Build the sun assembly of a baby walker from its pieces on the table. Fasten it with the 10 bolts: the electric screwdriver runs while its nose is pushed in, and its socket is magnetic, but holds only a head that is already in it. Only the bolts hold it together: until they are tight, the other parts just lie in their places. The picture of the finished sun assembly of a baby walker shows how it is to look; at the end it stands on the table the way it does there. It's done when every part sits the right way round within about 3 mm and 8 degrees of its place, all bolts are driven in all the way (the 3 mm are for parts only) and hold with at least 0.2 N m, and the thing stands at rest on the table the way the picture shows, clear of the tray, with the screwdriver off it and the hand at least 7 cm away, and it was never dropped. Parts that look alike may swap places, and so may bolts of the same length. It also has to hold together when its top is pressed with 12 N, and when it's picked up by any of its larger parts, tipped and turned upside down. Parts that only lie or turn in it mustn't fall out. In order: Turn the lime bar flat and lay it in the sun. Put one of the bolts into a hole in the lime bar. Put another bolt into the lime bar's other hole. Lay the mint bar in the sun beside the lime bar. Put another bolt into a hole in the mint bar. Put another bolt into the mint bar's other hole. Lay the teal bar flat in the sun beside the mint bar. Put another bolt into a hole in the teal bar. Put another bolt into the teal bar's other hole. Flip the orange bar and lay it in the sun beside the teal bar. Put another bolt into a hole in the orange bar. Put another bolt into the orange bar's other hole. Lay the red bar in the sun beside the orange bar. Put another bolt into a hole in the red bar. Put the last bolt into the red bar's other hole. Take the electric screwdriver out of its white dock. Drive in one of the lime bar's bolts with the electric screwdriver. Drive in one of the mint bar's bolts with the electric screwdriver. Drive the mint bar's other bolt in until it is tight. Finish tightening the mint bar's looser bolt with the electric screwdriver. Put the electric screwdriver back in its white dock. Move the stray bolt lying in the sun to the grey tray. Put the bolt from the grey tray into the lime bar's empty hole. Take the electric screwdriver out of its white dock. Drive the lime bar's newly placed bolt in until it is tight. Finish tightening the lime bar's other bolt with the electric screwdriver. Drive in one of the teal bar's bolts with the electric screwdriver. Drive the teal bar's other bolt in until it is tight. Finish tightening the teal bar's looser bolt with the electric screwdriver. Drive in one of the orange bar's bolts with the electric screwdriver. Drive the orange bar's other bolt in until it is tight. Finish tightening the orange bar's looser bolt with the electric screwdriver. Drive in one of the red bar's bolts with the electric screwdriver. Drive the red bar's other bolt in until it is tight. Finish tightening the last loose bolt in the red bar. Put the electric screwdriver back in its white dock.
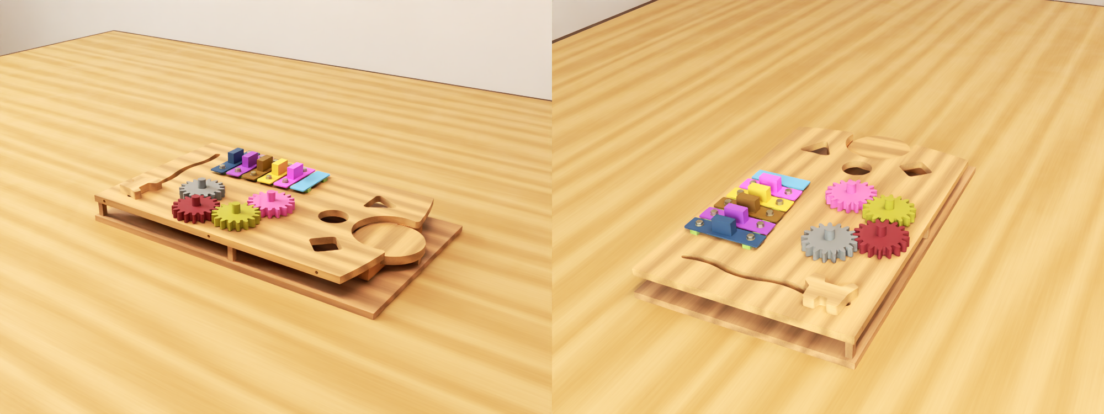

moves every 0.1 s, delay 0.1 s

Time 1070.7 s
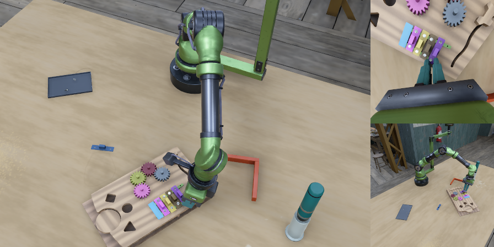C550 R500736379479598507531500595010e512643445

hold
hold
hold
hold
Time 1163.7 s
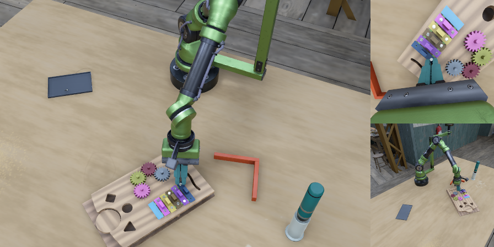C550 R495735395498597476400500507006e525629461

hold
hold
hold
hold
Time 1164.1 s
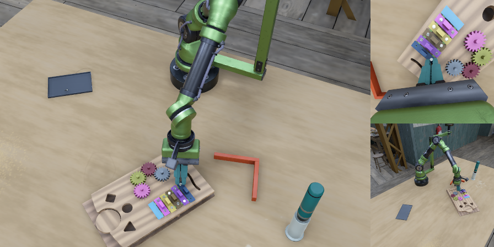C550 R495735395498597476400500507006e525629461

hold
hold
hold
hold
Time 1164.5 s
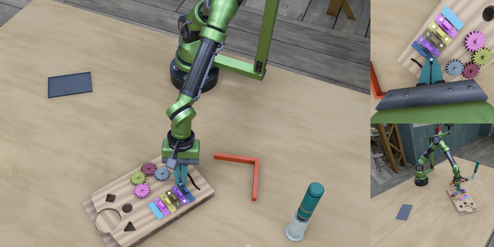C550 R495735395498597476400500507006e525629461

hold
hold
hold
hold
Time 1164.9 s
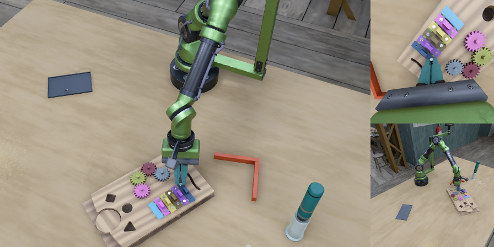C550 R495735395498597476400500507006e525629461

hold
hold
hold
hold
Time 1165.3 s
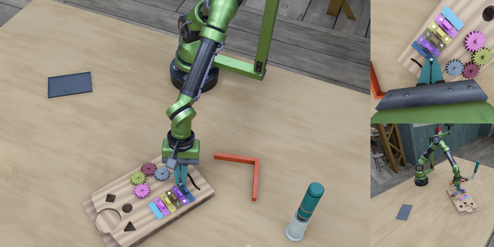C550 R495735395498597476400500507006e525629461

hold
hold
hold
R501500500
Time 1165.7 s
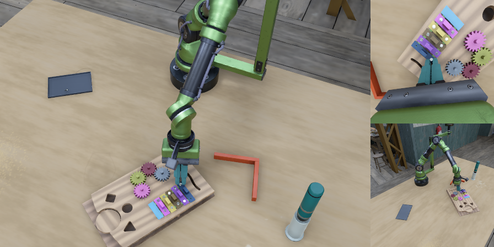C550 R495735395498597476400500507006e525629461

R501499500
R500498500
R500499500
R500501500
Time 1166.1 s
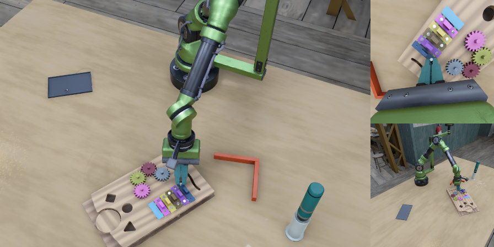C550 R495735395498597477400500507006e525629461

R500502500
R500503500
hold
R500501500
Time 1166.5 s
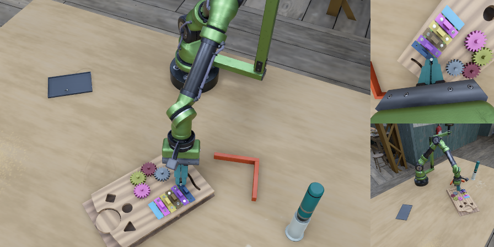C550 R495735395498597477400500507006e525629461

hold
hold
hold
hold
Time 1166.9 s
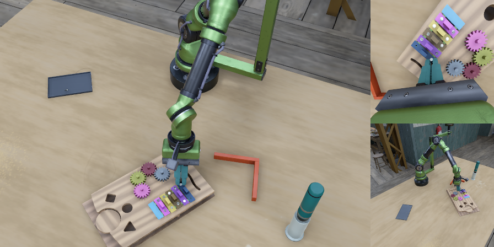C550 R495736395498597477400500507006e525630461

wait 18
R500500500500500500514
R500500500500500500504
hold
hold
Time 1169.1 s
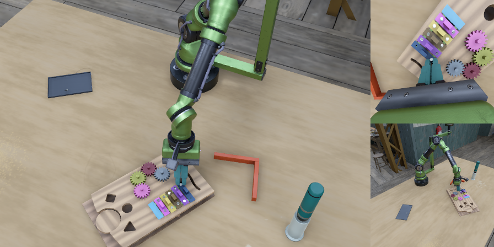C550 R495736395498597477400500507009e525630461

hold
hold
hold
hold
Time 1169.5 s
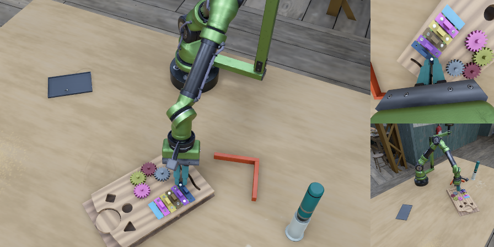C550 R495736395498597477400500507010e525630461

hold
hold
hold
hold
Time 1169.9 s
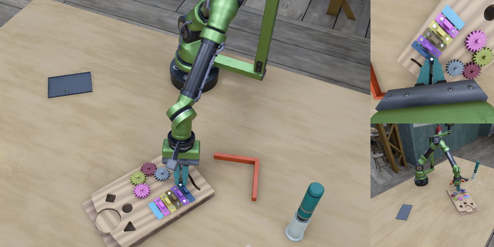C550 R495736395498597477400500507010e525630461

hold
hold
hold
hold
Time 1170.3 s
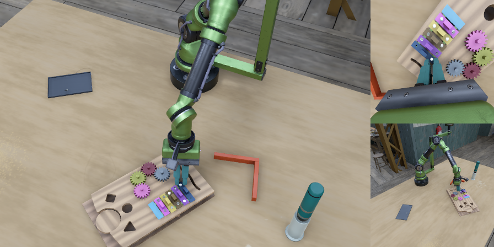C550 R495736395498597477400500507010e525630461

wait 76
R500494500
R498487501500499500505
R489484507501496502500
R477485514502492505500
R467492523503488507500
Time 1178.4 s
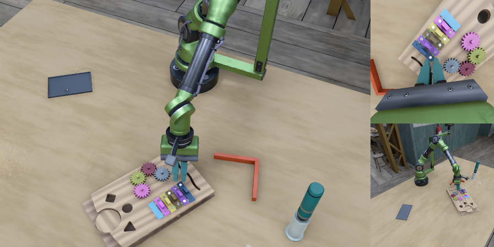C550 R493731397498597477400499505014e524627463

R460498531504485509497
R457500534504484510500
R456500534504484510500
R457501533505484511507
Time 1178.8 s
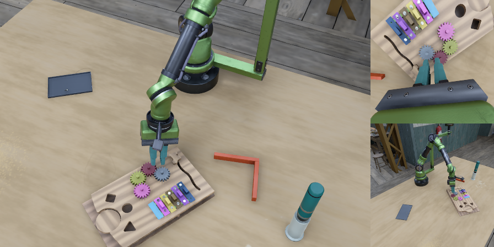C550 R477729409489598481402486483015e518623468

R457501532505484513500
R456500533505485513500
R456498533506485513500
R456498533507485514500
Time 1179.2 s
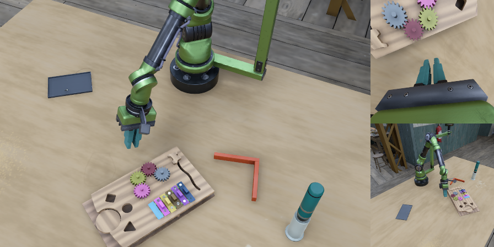C550 R460729422478596483412473461012e512620472

R457498533508484514500
R457498535509484514500
R458499536509485514500
R458500536511485514500
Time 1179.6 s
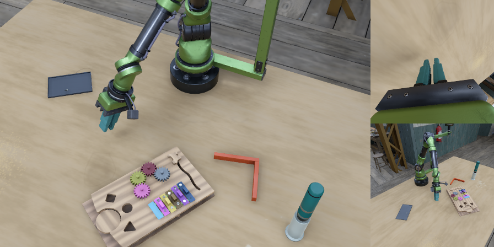C550 R438728440460591487434462435012e507619475

R457499536512485514500
R458499537513485514500
R459499538514484515500
R459499538514484515500
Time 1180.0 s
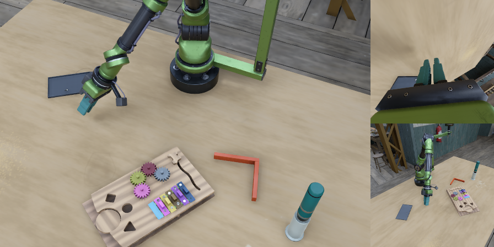C550 R419728457444582491460464416012e500620473

R459499536514484514500
R459498535514484514500e474516483
R460497535513485514500
R466498533512486512500
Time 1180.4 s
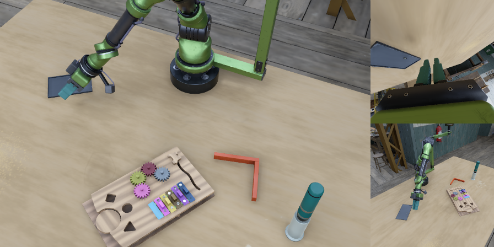C550 R403727471431572492486477404012e489625467

R473499530511488510500
R481500524508491507500
R488500517506493505500
R493500510504496503500
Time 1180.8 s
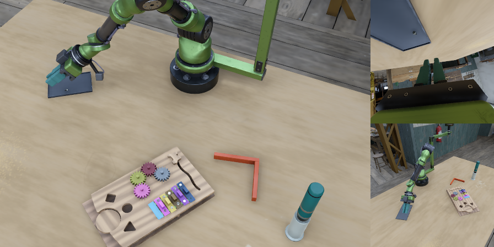C550 R389726486422561489509494401012e477632465

R496500506502498502500e495506497
hold
hold
R500500500500500500500
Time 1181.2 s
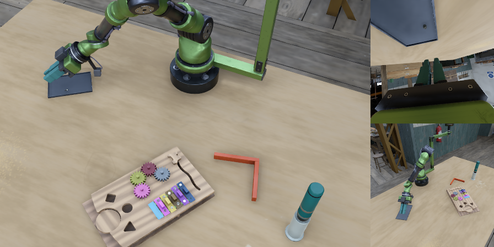C550 R387727490420559487515500401012e474635464

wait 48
R503503501
R508506502
R514512502
R520519502500499500500
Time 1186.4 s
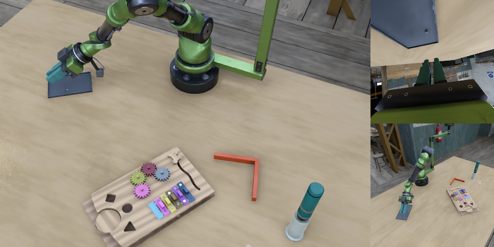C550 R388728490420559488515500401012e473635464

R520520502
R516517502
R510513501
R505511501
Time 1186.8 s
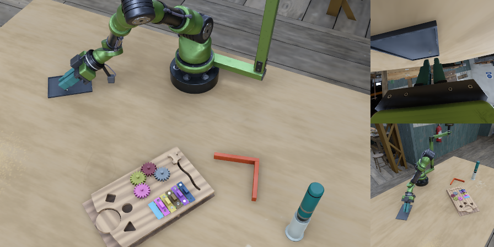C550 R397736491420558487516500401012e471640460

R501508500
R500506500
hold
hold
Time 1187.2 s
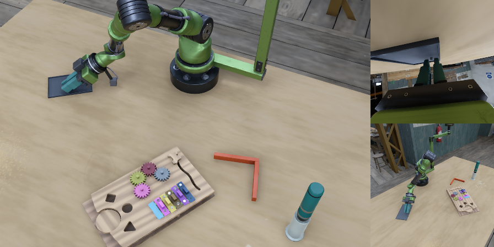C550 R398740491420558487516500401012e468643459

hold
R500500500
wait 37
R499501500
hold
R499501500
Re500503497
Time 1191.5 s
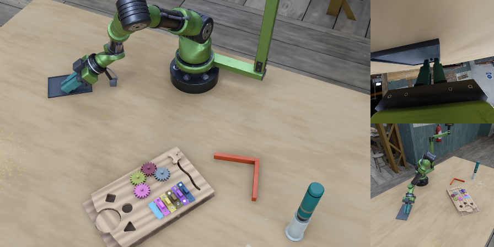C550 R397740491420559487516500401012e468643459

hold
hold
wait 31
R500500500500499500488
hold
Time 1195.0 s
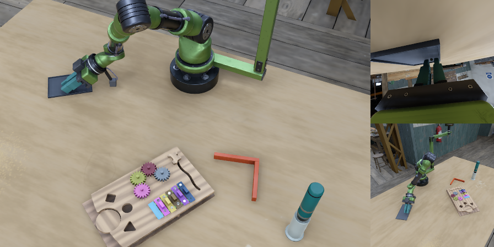C550 R397740491420558487516500401012e468644458

R500500500500500500500
hold
hold
hold
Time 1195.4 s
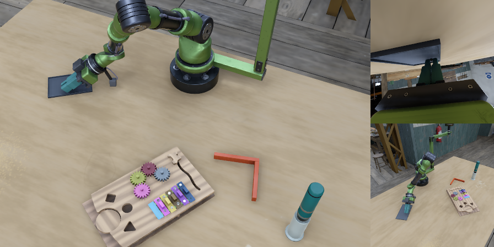C550 R397740491420559486517500401006e468644459

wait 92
R500496500
R500489500
R501483493500496499500
R501478481501489498500
R505478468501480496500
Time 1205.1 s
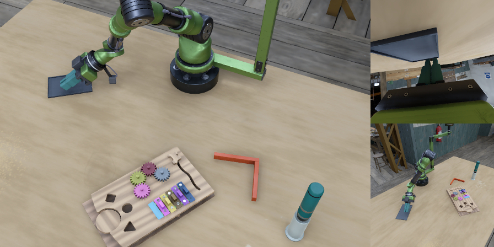C550 R397736490421559484519500402006e471639461

R510482458502471495500e513478519
R517486456502466494500
R524489458503465493500
R531492460503467491500e511489510
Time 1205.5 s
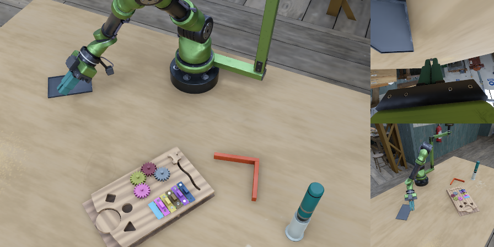C550 R401728473437565457556500417006e478629469

R538496460504470487500
R542501461505474485500
R543504463506478484500e512498495
R544506464507480485500
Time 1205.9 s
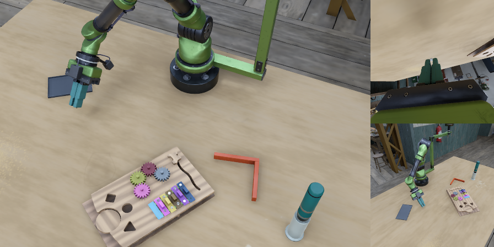C550 R415725457469575441584492446006e483625472

R546507465508481486500
R546505466509481488500
R544502466510479491500e516504485
R542500467510476494500
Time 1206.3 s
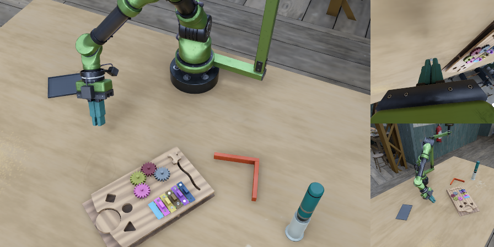C550 R435728441505584446593477472006e489625468

R542500468510473497500
R542499468510472499500
R541498468510473501500
R540499469510474504500
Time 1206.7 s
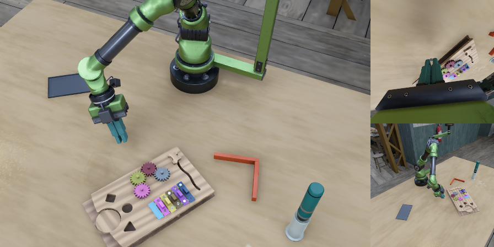C550 R456728424530591471595472510006e497628461

R540499469510474506500
R539499469510476508500
R537500468508477511500
R536500467506477512500
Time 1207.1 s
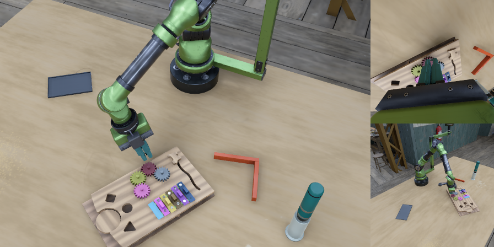C550 R474727410528596498587475542006e508632455

R535500466505477513500
R536500465503477515500
R537499465502477515500
R534499468500478514500
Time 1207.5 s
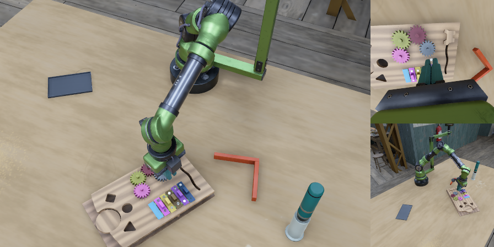C550 R489728394505599513571487569006e522639449

R529500473499481512500
R522502480499487509500
R514505488499492505500
R507507494499496502500
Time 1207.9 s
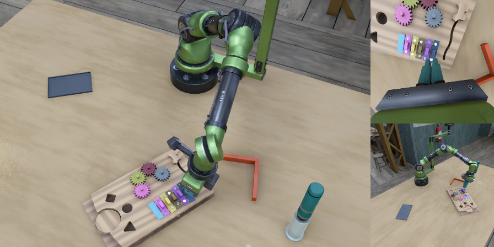C550 R501727383485598512552498586006e533647447

R503507498
R502504499500500500500
hold
hold
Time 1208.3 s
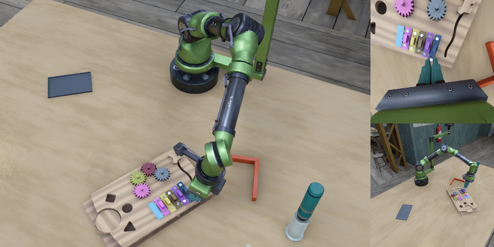C550 R504730381480598510547500588006e535649446

hold
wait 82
R499503501
R497507501
R497509501
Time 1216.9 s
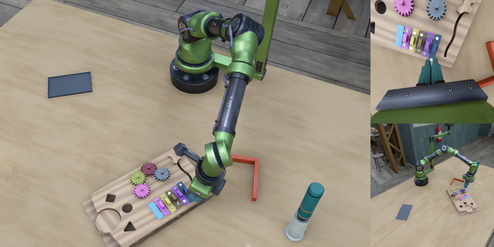C550 R504731381481598510547500588006e535649446

R498508501
R499507501
R500505501
R500504501
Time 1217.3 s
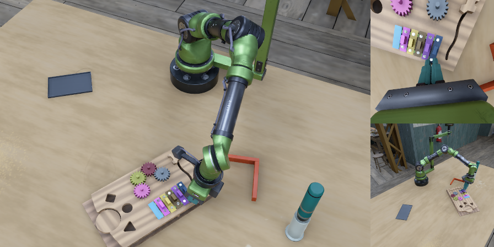C550 R503734381481598510547500588006e535650445

R501503500
hold
R500502500
hold
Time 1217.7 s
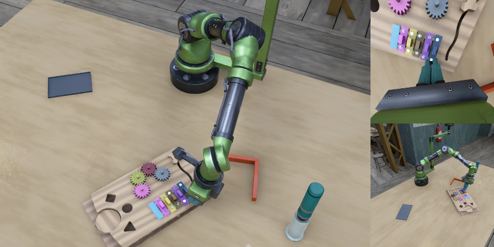C550 R504735381481598511547500588006e535651445

hold
hold
hold
hold
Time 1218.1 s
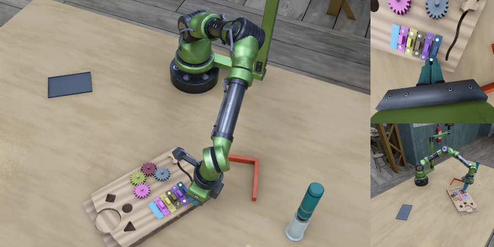C550 R503736381481598511547500588006e535651445

hold
hold
hold
hold
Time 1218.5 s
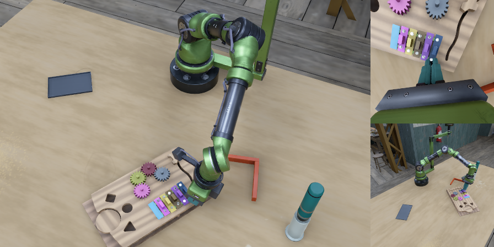C550 R503736381481598510547500588006e535651445

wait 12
R500500500500499500514
R500500500500499500504
hold
hold
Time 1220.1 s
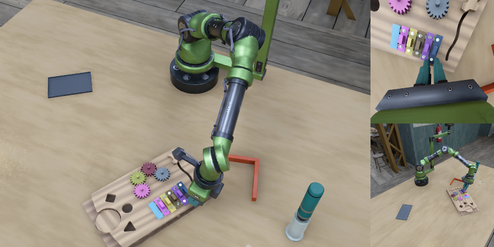C550 R503736381480598510547500589020e535651445

hold
hold
hold
hold
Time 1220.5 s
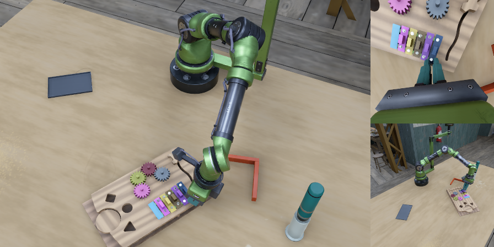C550 R503736381480598510547500589010e535651445

hold
hold
hold
hold
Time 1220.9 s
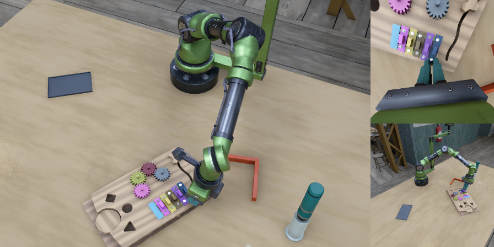C550 R503736381480598510547500589010e535651445

hold
hold
hold
hold
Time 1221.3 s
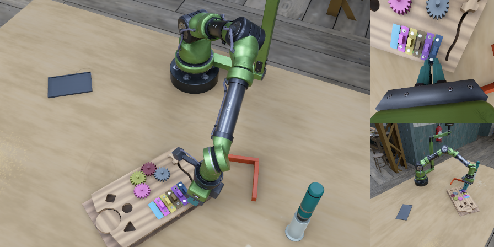C550 R503736381480598510547500589010e535651445

hold
hold
hold
hold
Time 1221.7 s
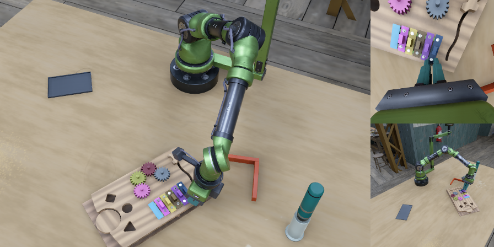C550 R503736381480598510547500589010e535651445

hold
hold
hold
hold
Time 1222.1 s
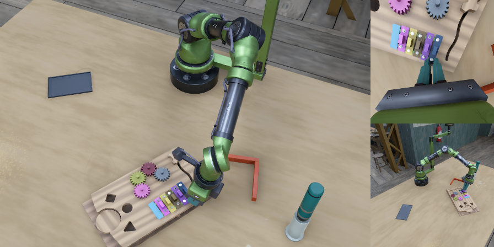C550 R503736381480598510547500589010e535651445

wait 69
R500498500
R501491500
R505483498500500497540
R516477495499500490540
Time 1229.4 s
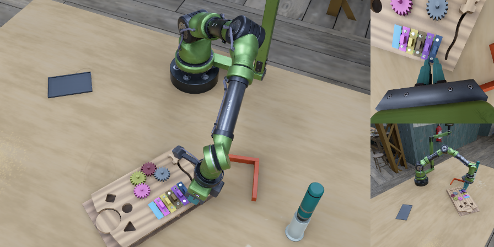C550 R504733381481598510546500589010e535650445

R527473492497499484540
R536469489495497481540
R543468488493497481539
R545470488492497484500
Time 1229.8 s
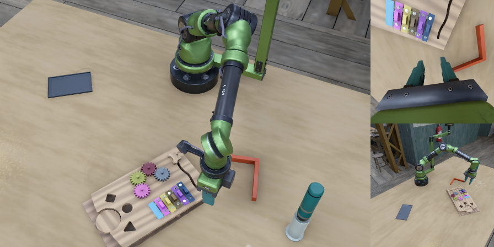C550 R517720377505600504543494590049e530644448

R545472488492497486500
R545470488492497485500
R544469489492497484500
R543469490492497484500
